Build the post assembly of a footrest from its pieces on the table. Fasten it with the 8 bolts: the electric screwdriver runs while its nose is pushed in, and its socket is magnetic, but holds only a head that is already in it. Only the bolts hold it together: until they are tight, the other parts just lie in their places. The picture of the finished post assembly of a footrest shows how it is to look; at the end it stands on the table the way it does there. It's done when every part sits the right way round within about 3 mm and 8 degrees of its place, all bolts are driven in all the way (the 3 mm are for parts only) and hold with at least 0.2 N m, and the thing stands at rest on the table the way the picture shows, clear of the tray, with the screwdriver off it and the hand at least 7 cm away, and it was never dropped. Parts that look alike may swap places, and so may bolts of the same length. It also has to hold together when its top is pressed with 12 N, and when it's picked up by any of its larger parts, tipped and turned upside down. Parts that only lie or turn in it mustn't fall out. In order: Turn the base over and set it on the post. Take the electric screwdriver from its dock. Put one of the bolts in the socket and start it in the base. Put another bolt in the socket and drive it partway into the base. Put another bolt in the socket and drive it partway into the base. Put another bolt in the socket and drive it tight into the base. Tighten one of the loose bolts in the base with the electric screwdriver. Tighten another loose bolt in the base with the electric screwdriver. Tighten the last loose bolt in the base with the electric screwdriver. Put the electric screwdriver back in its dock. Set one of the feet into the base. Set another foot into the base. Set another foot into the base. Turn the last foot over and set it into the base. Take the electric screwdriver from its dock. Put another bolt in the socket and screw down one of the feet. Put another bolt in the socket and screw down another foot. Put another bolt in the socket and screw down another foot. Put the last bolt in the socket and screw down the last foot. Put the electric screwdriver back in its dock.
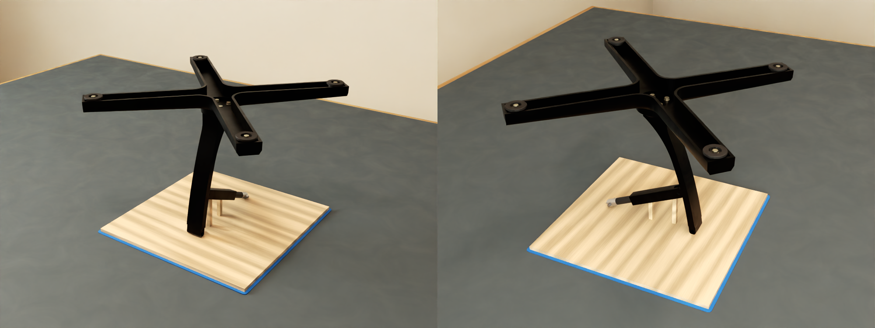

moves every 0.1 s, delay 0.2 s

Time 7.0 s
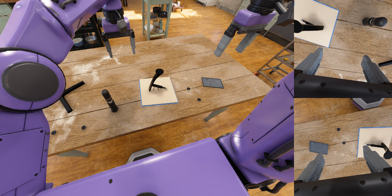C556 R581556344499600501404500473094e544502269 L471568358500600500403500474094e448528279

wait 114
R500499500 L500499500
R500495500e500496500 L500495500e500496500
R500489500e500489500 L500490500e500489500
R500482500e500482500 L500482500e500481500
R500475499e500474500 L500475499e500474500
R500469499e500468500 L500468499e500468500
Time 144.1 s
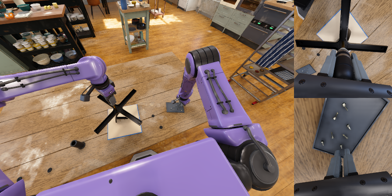C556 R573683358518598512444500583010e546553324 L452612321499600500424499564035e389543267

hold
hold
hold
hold
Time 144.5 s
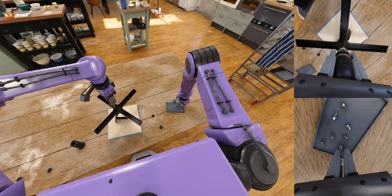C556 R573683358518598512444500583010e546553323 L452612321500600500424500565035e389543267

hold
L500500500
L500502500
L500503500
hold
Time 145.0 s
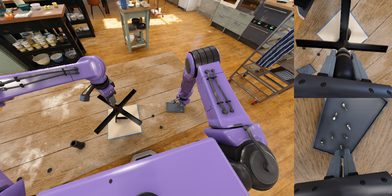C556 R573683358518598512444500583010e546553323 L452613321499600500424500565035e389543267

L499501500
hold
hold
hold
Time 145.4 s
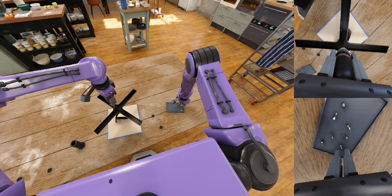C556 R573683358518598512444500583010e546553323 L452613321500600500424500565035e389543267

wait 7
L500500500
L500501500
L499502499
L499504499
L499505499
hold
L500505500
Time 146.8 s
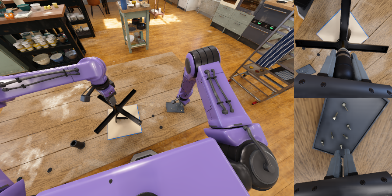C556 R573683358518598512444500583010e546553324 L451614321500600500424500565035e389544267

L500504500
L499504499
hold
L500503499500500500500
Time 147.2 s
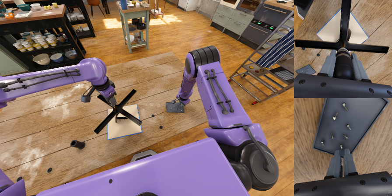C556 R573683358518598512444500583010e546553324 L452614321499600500424499565035e389544267

hold
hold
L500503500
L500503501
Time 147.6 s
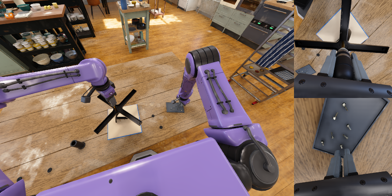C556 R573683358518598512444500583010e546553324 L452614321499600501424499565035e389544267

L499502501
hold
hold
L499503500
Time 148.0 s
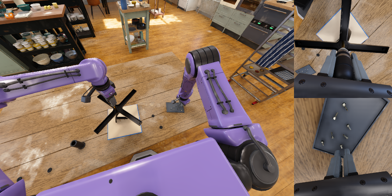C556 R573683358518598512444500583010e546553324 L451614321499600500424499565035e389544267

hold
hold
hold
L500502500
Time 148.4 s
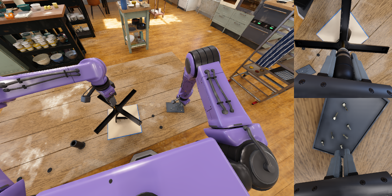C556 R573683358518598512444500583010e546553324 L451614321500600500424500565035e389544267

hold
hold
hold
hold
